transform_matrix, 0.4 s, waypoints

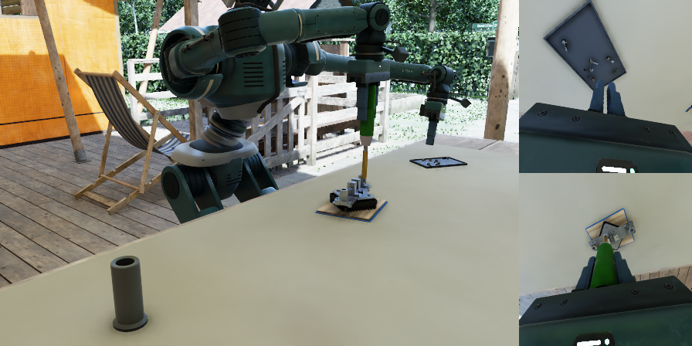R 465 -47 222, 0 -1 -100, 0 -100 1, 31. L 412 458 74, 1 -22 -98, 22 -95 22, 7. Base. Camera 1005 -1003 379, -65 71 -26, 74 67 -1
right matrix: 1.000 0.002 0.003 0.465 0.002 -1.000 -0.005 -0.047 0.003 0.005 -1.000 0.222; gripper: 0.031
left matrix: 0.975 0.221 0.007 0.412 0.217 -0.951 -0.222 0.458 -0.042 0.218 -0.975 0.074; gripper: 0.007
base: 0.000 0.000 0.000

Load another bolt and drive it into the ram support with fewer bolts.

right matrix: 1.000 0.002 0.004 0.465 0.002 -1.000 -0.006 -0.047 0.004 0.006 -1.000 0.223; gripper: 0.000
left matrix: 0.855 0.518 -0.005 0.424 0.518 -0.855 -0.001 0.526 -0.005 -0.002 -1.000 0.057; gripper: 0.009
